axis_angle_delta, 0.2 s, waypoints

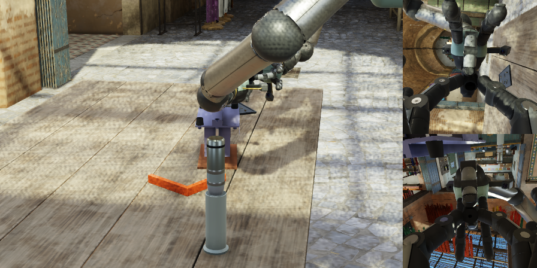R 406 -102 198, 27 96 0, -96 27 0, 13, tips 0 -16 144, 23 77 145, 0 15 146, -23 78 145. L 410 -82 196, -26 -97 -1, 0 1 -100, 13, tips 0 17 144, 23 -80 144, 0 -14 146, -23 -79 145. Camera 193 1647 568, 19 -94 -29, -98 -20 -1

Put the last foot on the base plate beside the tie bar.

right position: 0.0 0.0 0.0; gripper: 0.0; thumb: 0.0 0.1 -0.1; index: 0.0 0.0 0.0; middle: 0.0 -0.2 -0.1
left position: 0.0 0.0 0.0; gripper: 0.0; thumb: 0.0 -0.8 -0.3; index: 0.0 0.1 0.1; middle: 0.0 1.4 -0.5; ring: 0.0 0.1 0.0
